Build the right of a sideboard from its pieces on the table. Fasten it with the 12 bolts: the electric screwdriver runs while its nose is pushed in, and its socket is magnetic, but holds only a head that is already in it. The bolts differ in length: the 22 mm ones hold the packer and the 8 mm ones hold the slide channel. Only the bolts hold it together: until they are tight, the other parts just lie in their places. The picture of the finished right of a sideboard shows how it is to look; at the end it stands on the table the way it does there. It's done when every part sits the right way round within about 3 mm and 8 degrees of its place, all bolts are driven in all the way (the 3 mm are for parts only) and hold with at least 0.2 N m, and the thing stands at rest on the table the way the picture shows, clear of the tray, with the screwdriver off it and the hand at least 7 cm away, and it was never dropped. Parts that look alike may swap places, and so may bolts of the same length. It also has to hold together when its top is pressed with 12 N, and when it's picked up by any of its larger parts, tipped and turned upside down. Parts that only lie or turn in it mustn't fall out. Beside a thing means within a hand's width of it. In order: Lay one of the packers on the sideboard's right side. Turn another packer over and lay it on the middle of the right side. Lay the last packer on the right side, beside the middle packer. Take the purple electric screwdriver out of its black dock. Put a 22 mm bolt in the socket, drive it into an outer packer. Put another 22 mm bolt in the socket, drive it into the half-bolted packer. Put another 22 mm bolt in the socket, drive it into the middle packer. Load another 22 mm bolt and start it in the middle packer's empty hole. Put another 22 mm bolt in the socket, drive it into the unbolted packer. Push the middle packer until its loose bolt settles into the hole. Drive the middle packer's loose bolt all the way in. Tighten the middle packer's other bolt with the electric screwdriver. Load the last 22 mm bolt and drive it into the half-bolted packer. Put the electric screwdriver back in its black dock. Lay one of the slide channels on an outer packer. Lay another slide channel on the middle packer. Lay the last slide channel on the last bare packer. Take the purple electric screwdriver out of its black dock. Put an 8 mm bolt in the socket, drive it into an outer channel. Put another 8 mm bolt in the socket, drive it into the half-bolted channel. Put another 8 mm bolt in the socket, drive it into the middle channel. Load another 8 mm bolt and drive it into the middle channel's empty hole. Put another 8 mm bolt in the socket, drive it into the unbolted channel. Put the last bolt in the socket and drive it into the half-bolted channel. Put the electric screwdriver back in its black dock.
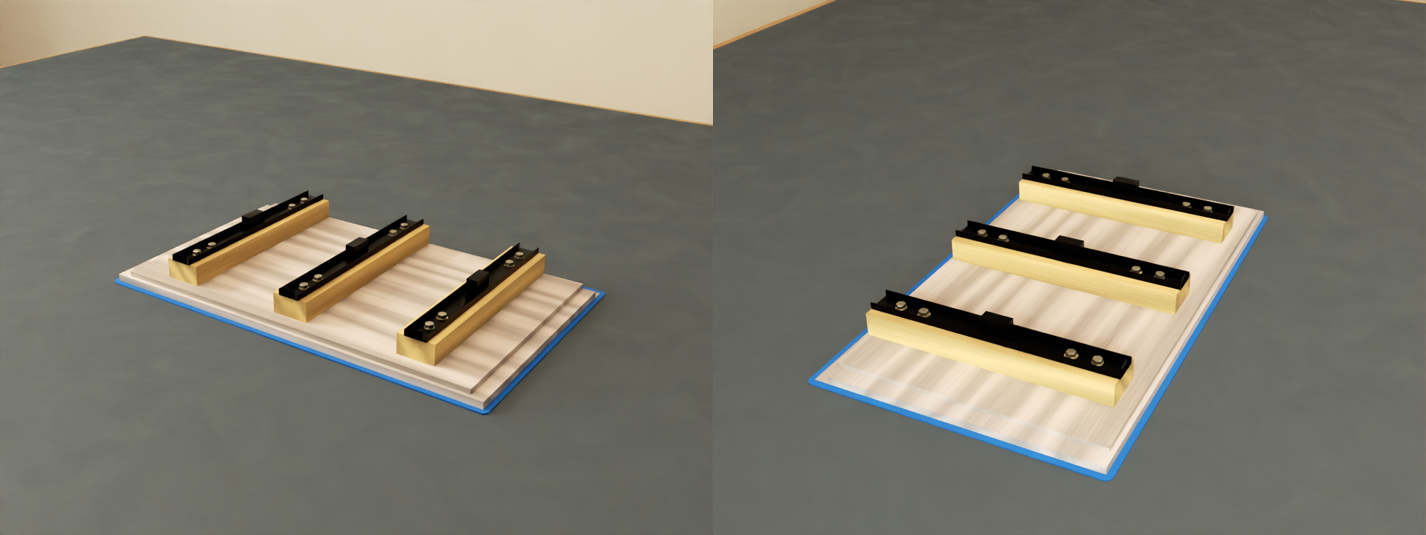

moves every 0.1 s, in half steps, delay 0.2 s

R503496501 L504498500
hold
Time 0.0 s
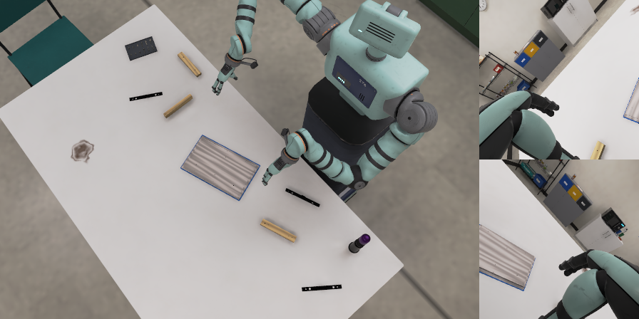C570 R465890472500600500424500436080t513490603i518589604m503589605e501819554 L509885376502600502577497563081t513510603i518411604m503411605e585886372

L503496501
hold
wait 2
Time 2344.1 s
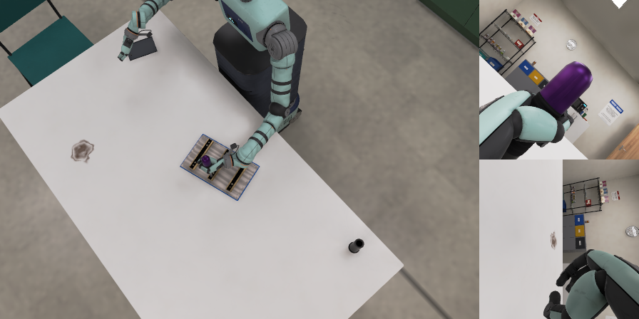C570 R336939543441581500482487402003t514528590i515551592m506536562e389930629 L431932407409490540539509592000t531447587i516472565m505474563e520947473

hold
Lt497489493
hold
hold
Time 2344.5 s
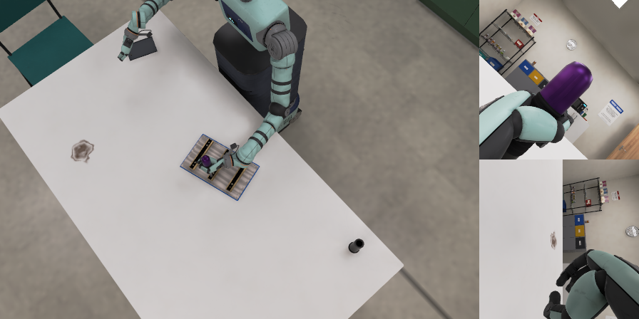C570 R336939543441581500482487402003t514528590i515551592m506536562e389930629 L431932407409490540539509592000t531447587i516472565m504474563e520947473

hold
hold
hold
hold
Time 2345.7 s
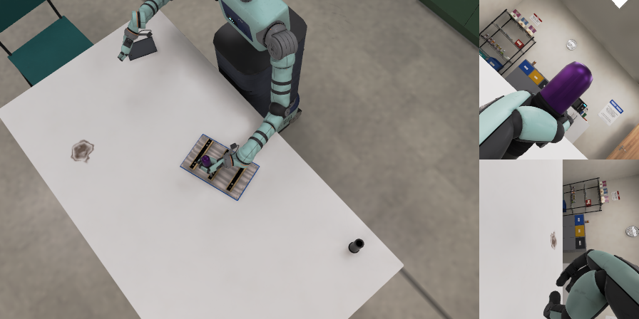C570 R336939543441581500482487402003t514528590i515551592m506536562e389930629 L431932407409490540539509592000t530447587i516472565m504474563e520947473

hold
hold
hold
hold
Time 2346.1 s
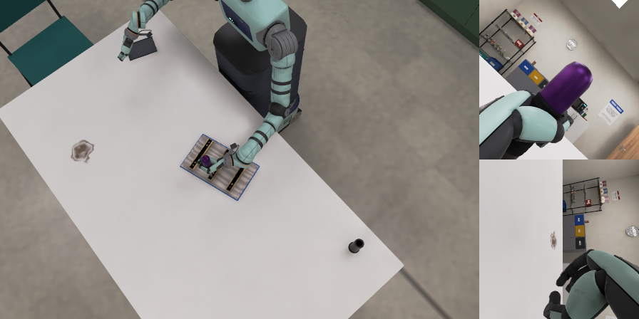C570 R336939543441581500482487402003t514528590i515551592m506536562e389930629 L431932407409490540539509592000t530447587i516472565m504474563e520947473

hold
hold
hold
hold
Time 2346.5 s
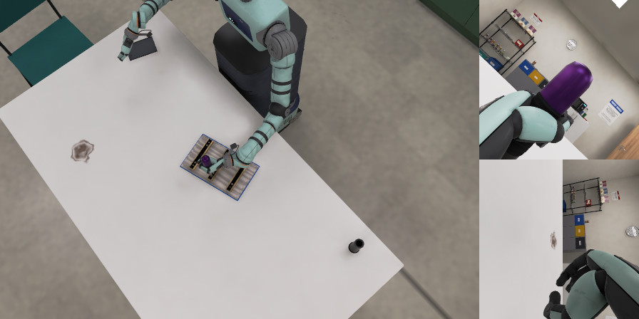C570 R336939543441581500482487402003t514528590i515551592m506536562e389930629 L431932407409490540539509592000t530447587i516472565m504474563e520947473

Lm501487483
hold
hold
Li501492476
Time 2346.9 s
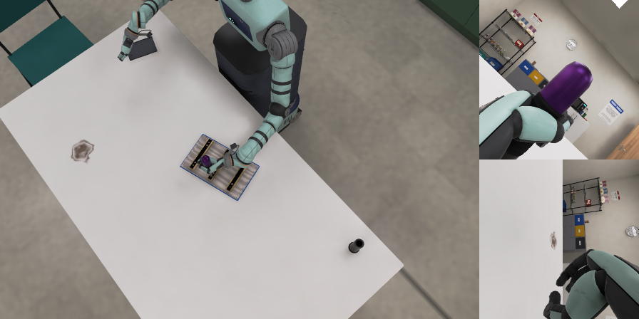C570 R336939543441581500482487402003t514528590i515551592m506536562e389930629 L431932407409490540539509592000t530447587i516472565m505474563e520947473

hold
hold
Lm500486483
hold
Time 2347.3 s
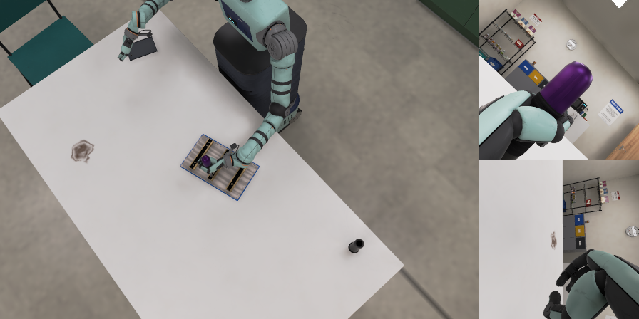C570 R336939543441581500482487402003t514528590i515551592m506536562e389930629 L431932407409490540539509592000t530447587i516472565m505474563e520947473

hold
Lm499486483
hold
hold
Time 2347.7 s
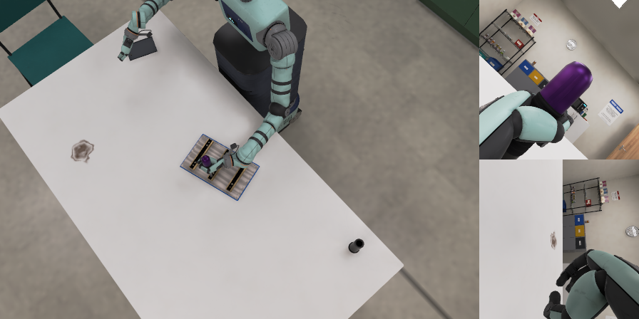C570 R336939543441581500482487402003t514528590i515551592m506536562e389930629 L431932407409490540539509592000t530447587i516472565m505474563e520947473

Lt498489493
hold
hold
hold
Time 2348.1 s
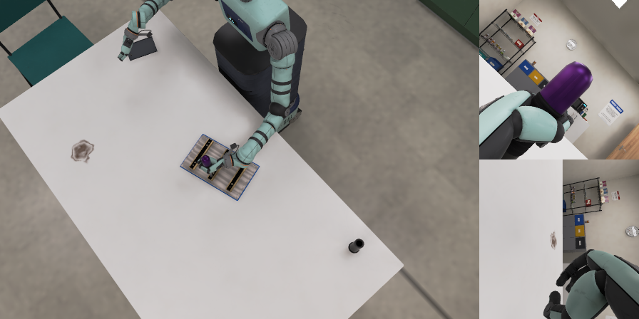C570 R336939543441581500482487402003t514528590i515551592m506536562e389930629 L431932407409490540539509592000t530447587i516472565m504474563e520947473

hold
hold
hold
hold
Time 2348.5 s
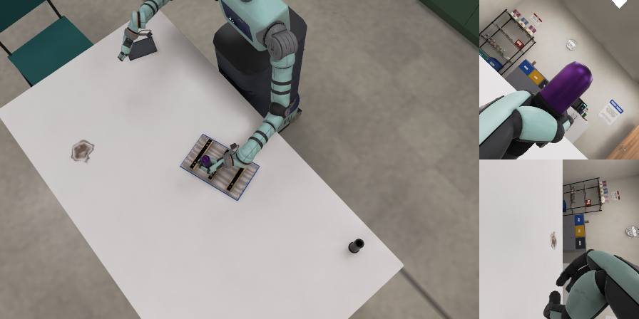C570 R336939543441581500482487402003t514528590i515551592m506536562e389930629 L431932407409490540539509592000t530447587i516472565m504474563e520947473

hold
hold
hold
hold
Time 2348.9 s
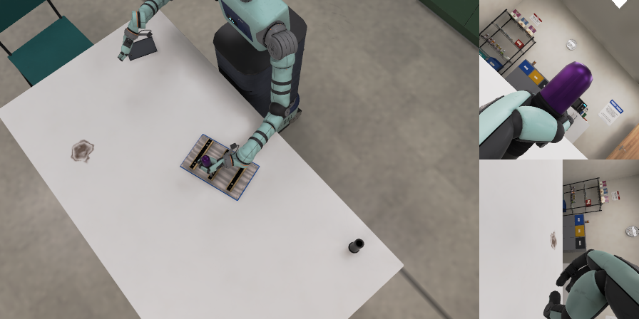C570 R336939543441581500482487402003t514528590i515551592m506536562e389930629 L431932407409490540539509592000t530447587i516472565m504474563e520947473

hold
hold
hold
Lm500486484
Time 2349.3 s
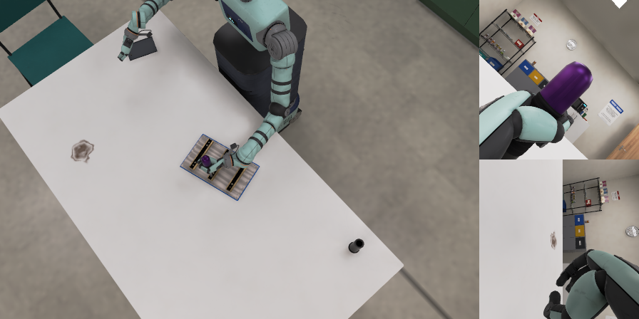C570 R336939543441581500482487402003t514528590i515551592m506536562e389930629 L431932407409490540539509592000t530447587i516472565m504474563e520947473

hold
Li500492476
hold
hold
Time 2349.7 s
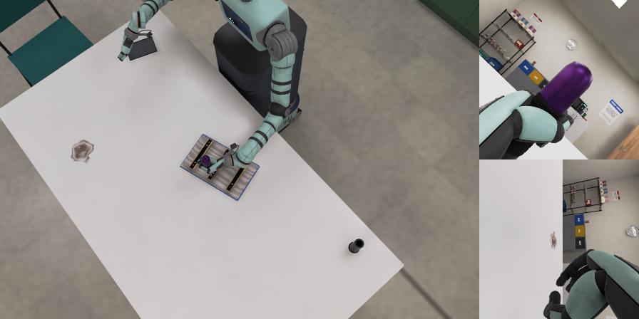C570 R336939543441581500482487402003t514528590i515551592m506536562e389930629 L431932407409490540539509592000t530447587i516472565m505474563e520947473

hold
hold
hold
hold
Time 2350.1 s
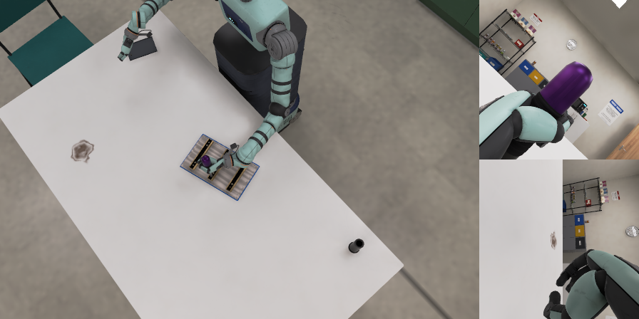C570 R336939543441581500482487402003t514528590i515551592m506536562e389930629 L431932407409490540539509592000t530447587i516472565m505474563e520947473

hold
hold
hold
Lm501487483
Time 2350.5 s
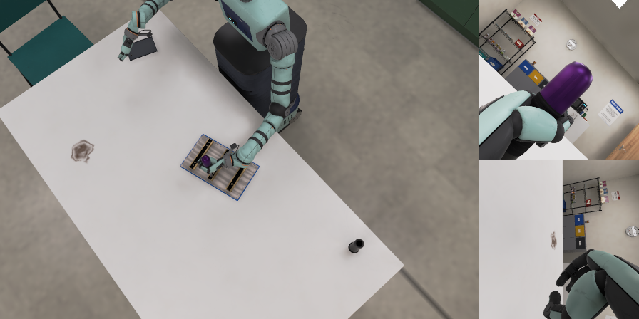C570 R336939543441581500482487402003t514528590i515551592m506536562e389930629 L431932407409490540539509592000t530447587i516472565m505474563e520947473

hold
hold
hold
hold
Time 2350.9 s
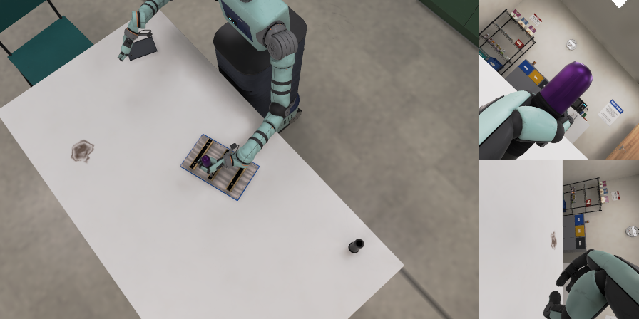C570 R336939543441581500482487402003t514528590i515551592m506536562e389930629 L431932407409490540539509592000t530447587i516472565m505474563e520947473

Li501492476m500487483
hold
hold
hold
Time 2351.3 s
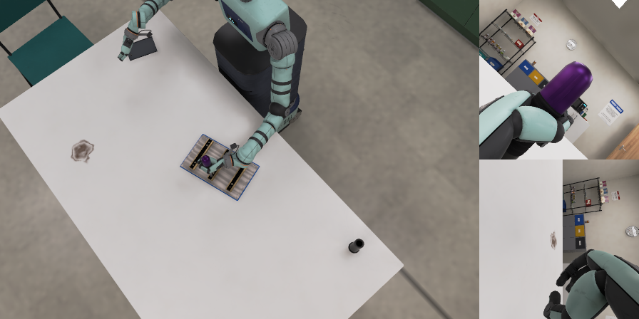C570 R336939543441581500482487402003t514528590i515551592m506536562e389930629 L431932407409490540539509592000t530447587i516472565m505474563e520947473

Lm499487483
hold
hold
hold
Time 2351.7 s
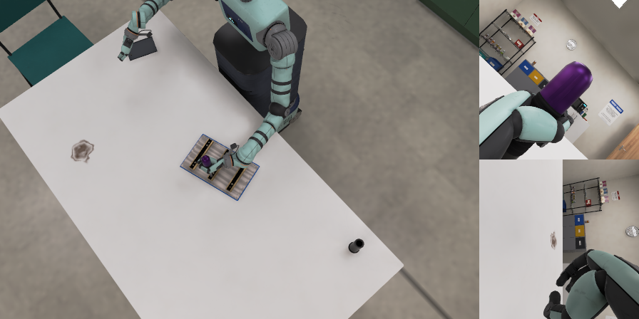C570 R336939543441581500482487402003t514528590i515551592m506536562e389930629 L431932407409490540539509592000t530447587i516472565m504474563e520947473

hold
hold
hold
hold
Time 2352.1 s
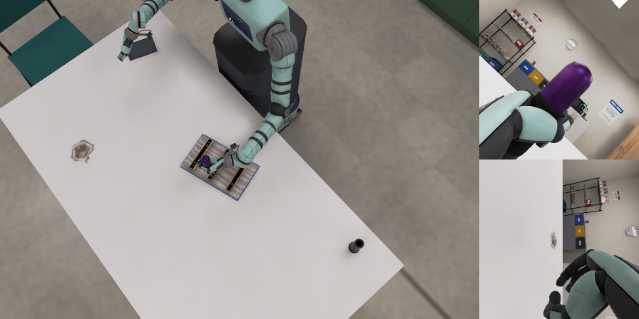C570 R336939543441581500482487402003t514528590i515551592m506536562e389930629 L431932407409490540539509592000t530447587i516472565m504474563e520947473

hold
hold
hold
hold
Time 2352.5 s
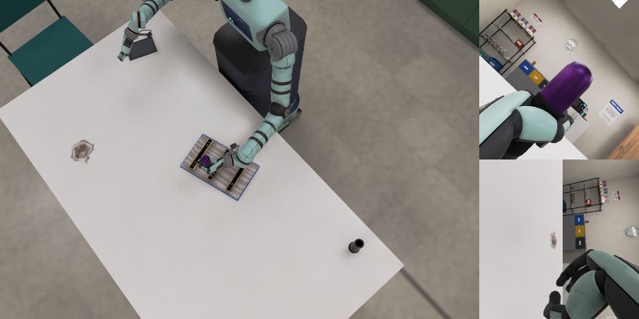C570 R336939543441581500482487402003t514528590i515551592m506536562e389930629 L431932407409490540539509592000t530447587i516472565m504474563e520947473

hold
hold
hold
Lm500486484
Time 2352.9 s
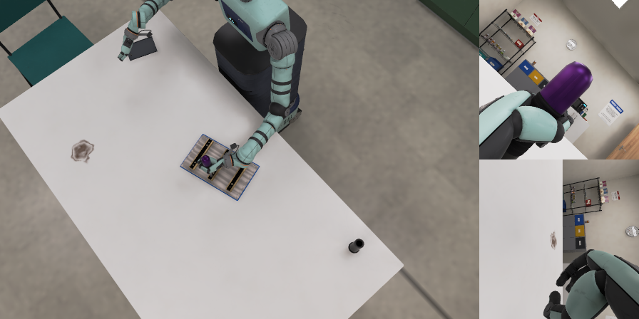C570 R336939543441581500482487402003t514528590i515551592m506536562e389930629 L431932407409490540539509592000t530447587i516472565m504474563e520947473

hold
Li500492476
hold
hold
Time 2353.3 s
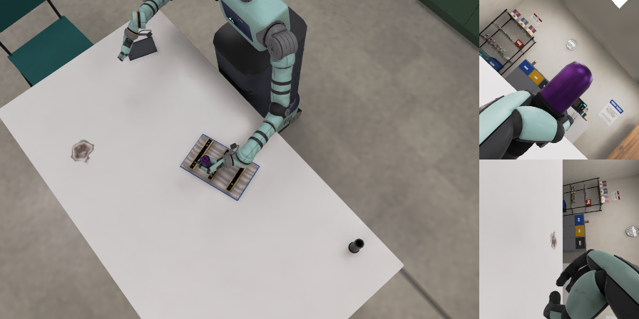C570 R336939543441581500482487402003t514528590i515551592m506536562e389930629 L431932407409490540539509592000t530447587i516472565m505474563e520947473

hold
hold
hold
hold
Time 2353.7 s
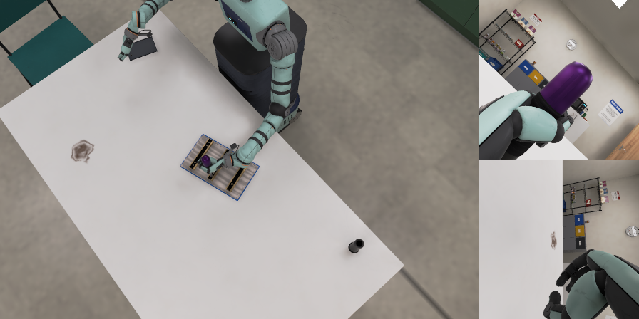C570 R336939543441581500482487402003t514528590i515551592m506536562e389930629 L431932407409490540539509592000t530447587i516472565m505474563e520947473

hold
R503500501501496502500
R501506506504486500500
R501512511510474497500i500499500
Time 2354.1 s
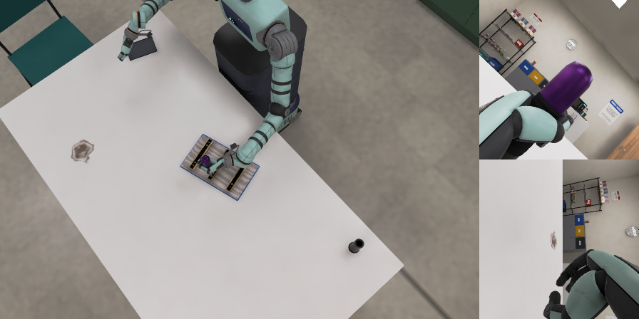C570 R336940543441581499483487402003t514528590i515551592m506536562e389930630 L431932407409490540539509592000t530447587i516472565m505474563e520947473

R501518518516460496500e486462528
R501522522519450494500
R501524522519448494500
R501524522519448494500t500501500e482468505 Lm501487483
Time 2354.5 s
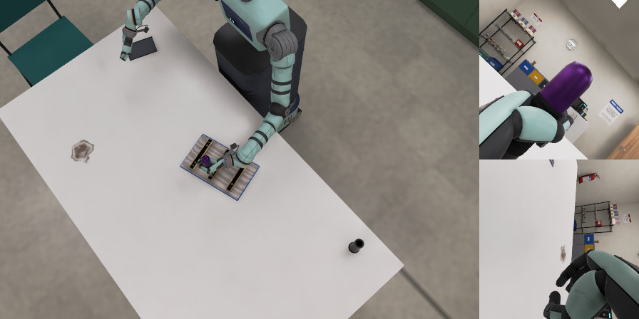C570 R336943546444583493507496400003t514528590i515551592m506536562e388925634 L431932407409490540539509592000t530447587i516472565m505474563e520947473

R501522522521448493500
R501522522521448493500 Li501492476
R502524520521446493500
R500522521519446494500
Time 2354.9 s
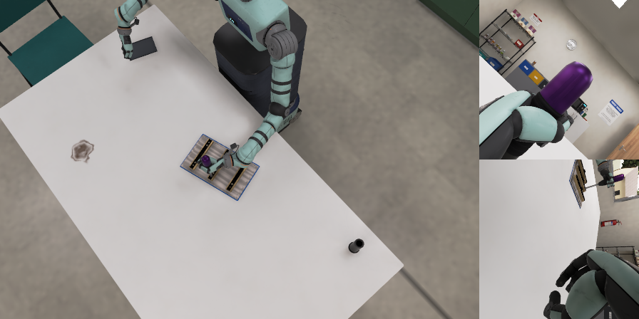C570 R336950551454587485550511414002t514529590i515550592m506536562e383916636 L431932407409490540539509592000t530447587i516472565m505474563e520947473

R501522522519448494500
R501524522521448493500 Lm500487483
R500524521521448493500
R501524518522448494500i500499500 Lm499487483
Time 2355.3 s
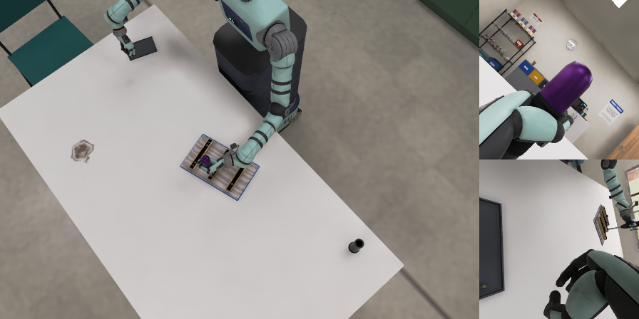C570 R337956557466592481581519444002t514529590i515550592m506536562e379913629 L431932407409490540539509592000t530447587i516472565m505474563e520947473

R501524518522448494500t501503499i501497499m500500499
R499524519522448494500t501500500i500499500
R502524520520448495500t500500501m499500501
R502524520520448495500t500499501
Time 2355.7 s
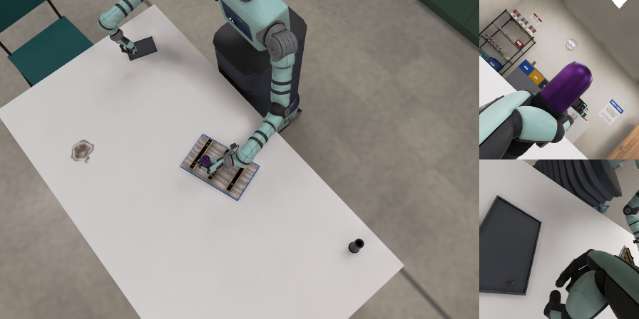C570 R336962561478596484597520484000t515530590i516549591m506536561e375911618 L431932407409490540539509592000t530447587i516472565m504474563e520947473

R502524520522448494500
R503522517521452497500
R502516512517462497500
R503510510512474498500
